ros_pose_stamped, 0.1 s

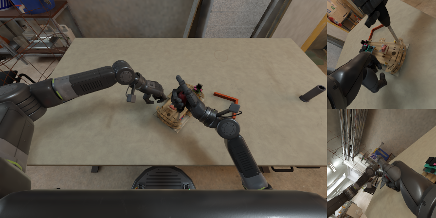R 349 -7 241, -9 99 9, 99 8 9, 0, tips 67 94 79, 22 34 73, 5 29 63, -11 28 64, -30 56 80. L 445 39 77, 0 0 -100, -17 99 0, 4, tips 18 -33 106, 18 -61 107, 7 -43 74, -10 -41 66, -22 -39 59. Base. Head 0 55. Camera 89 0 591, 53 0 -85, 0 -100 0
right_pose: {position: {x: 0.3492, y: -0.0069, z: 0.2405}, orientation: {x: -0.431, y: -0.519, z: -0.523, w: 0.521}}
right_gripper: {position: 0.0000}
right_thumb: {thumb_x: 0.0667, thumb_y: 0.0940, thumb_z: 0.0793}
right_index: {index_x: 0.0217, index_y: 0.0344, index_z: 0.0732}
right_middle: {middle_x: 0.0051, middle_y: 0.0288, middle_z: 0.0631}
right_ring: {ring_x: -0.0108, ring_y: 0.0284, ring_z: 0.0638}
right_little: {little_x: -0.0305, little_y: 0.0560, little_z: 0.0803}
left_pose: {position: {x: 0.4446, y: 0.0387, z: 0.0768}, orientation: {x: -0.086, y: 0.996, z: 0.000, w: 0.001}}
left_gripper: {position: 0.0042}
left_thumb: {thumb_x: 0.0178, thumb_y: -0.0327, thumb_z: 0.1063}
left_index: {index_x: 0.0180, index_y: -0.0606, index_z: 0.1075}
left_middle: {middle_x: 0.0065, middle_y: -0.0432, middle_z: 0.0738}
left_ring: {ring_x: -0.0097, ring_y: -0.0406, ring_z: 0.0657}
left_little: {little_x: -0.0216, little_y: -0.0388, little_z: 0.0592}
base: {forward: 0.0000, left: 0.0000, turn_left: 0.000}
head: {pan: 0.001, tilt: 0.959}

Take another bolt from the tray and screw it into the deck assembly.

right_pose: {position: {x: 0.3493, y: -0.0064, z: 0.2382}, orientation: {x: -0.432, y: -0.520, z: -0.522, w: 0.520}}
right_thumb: {thumb_x: 0.0641, thumb_y: 0.0953, thumb_z: 0.0795}
right_index: {index_x: 0.0220, index_y: 0.0349, index_z: 0.0718}
right_middle: {middle_x: 0.0052, middle_y: 0.0299, middle_z: 0.0602}
right_ring: {ring_x: -0.0109, ring_y: 0.0303, ring_z: 0.0608}
right_little: {little_x: -0.0305, little_y: 0.0568, little_z: 0.0809}
left_pose: {position: {x: 0.4447, y: 0.0386, z: 0.0767}, orientation: {x: -0.086, y: 0.996, z: 0.000, w: 0.001}}
left_gripper: {position: 0.0040}
left_thumb: {thumb_x: 0.0178, thumb_y: -0.0325, thumb_z: 0.1064}
left_index: {index_x: 0.0176, index_y: -0.0597, index_z: 0.1073}
left_middle: {middle_x: 0.0065, middle_y: -0.0433, middle_z: 0.0740}
left_ring: {ring_x: -0.0097, ring_y: -0.0407, ring_z: 0.0658}
left_little: {little_x: -0.0215, little_y: -0.0388, little_z: 0.0592}
base: {forward: 0.0000, left: -0.0002, turn_left: 0.000}
